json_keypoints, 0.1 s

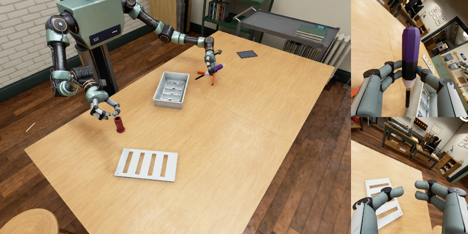R 701 -402 304, 92 -14 -36, 6 -87 49, 20, tips 0 -19 129, 12 18 131, -12 18 131. L 699 343 141, 61 -74 -29, -34 -58 74, 24, tips 0 21 145, 12 -20 146, -12 -20 146. Base. Camera 1254 -657 877, -45 52 -72, 76 65 -1
{"right": {"points": [590.7, -384.8, 347.2, 700.2, -384.3, 294.4, 702.5, -418.8, 313.6], "thumb": [0.0, -19.1, 129.0], "index": [11.5, 17.6, 130.8], "middle": [-11.5, 17.5, 130.8]}, "left": {"points": [626.1, 431.4, 176.7, 691.7, 330.4, 157.7, 706.7, 355.9, 125.0], "thumb": [0.0, 20.8, 145.4], "index": [11.5, -20.5, 146.2], "middle": [-11.5, -20.4, 146.3]}, "base": [0.0, 0.0, 0.000]}

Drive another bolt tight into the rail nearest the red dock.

{"right": {"points": [590.2, -383.7, 347.8, 699.8, -383.4, 295.0, 702.1, -417.8, 314.3], "thumb": [0.0, -18.4, 129.0], "index": [11.5, 17.2, 130.7], "middle": [-11.5, 17.2, 130.8]}, "left": {"points": [625.5, 432.4, 177.2, 693.6, 335.5, 153.0, 703.6, 352.4, 131.3], "thumb": [0.0, -1.3, 136.3], "index": [11.5, -0.6, 138.3], "middle": [-11.5, -2.3, 139.5]}, "base": [-1.5, -19.4, 0.000]}
